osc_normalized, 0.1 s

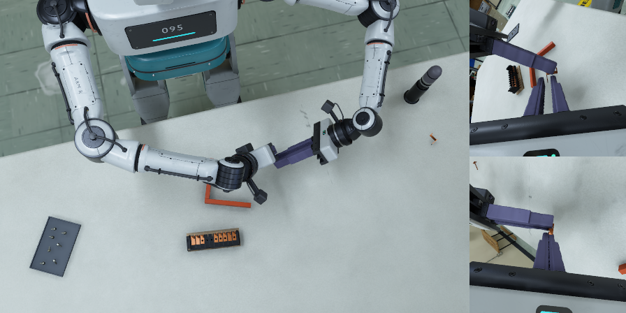R 399 191 100, -34 52 -78, 4 -82 -57, 0. L 427 210 88, 4 -83 -56, -76 34 -55, 14. Base. Camera 727 7 1278, -27 7 -96, 22 97 1

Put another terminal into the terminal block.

[0.000, 0.000, 0.000, 0.000, 0.000, 0.000, 1.00, 0.000, 0.035, 0.023, 0.000, 0.000, 0.000, 0.78, 0.000, 0.000, 0.000]
